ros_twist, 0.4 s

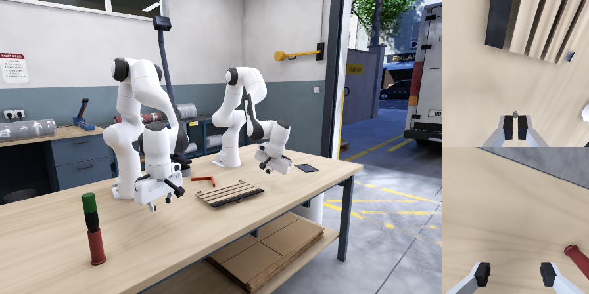R 568 -443 909, 0 -2 -100, 29 -96 2, 62. L 519 221 858, -31 1 -95, -94 -15 30, 6. Camera 1359 -819 1316, -74 63 -23, 65 76 -3

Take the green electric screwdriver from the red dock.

right_twist: {linear: {x: -0.007, y: -0.212, z: 0.106}, angular: {x: 0.04, y: 0.03, z: 1.15}}
right_gripper: {position: 0.062}
left_twist: {linear: {x: 0.000, y: -0.235, z: 0.010}, angular: {x: -0.32, y: -0.29, z: -0.56}}
left_gripper: {position: 0.000}
